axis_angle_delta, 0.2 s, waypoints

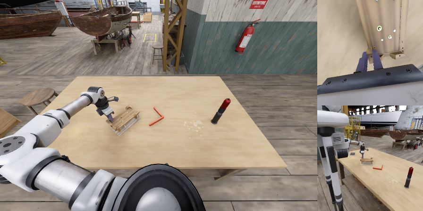R 692 333 91, 0 0 -100, -64 -77 0, 16. Base. Head 0 46. Camera 250 0 675, 69 0 -72, 0 -100 0

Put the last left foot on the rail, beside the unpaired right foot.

position: 0.0 0.0 -0.3; rotation: -0.52 0.85 0.06 0.1; gripper: 0.8
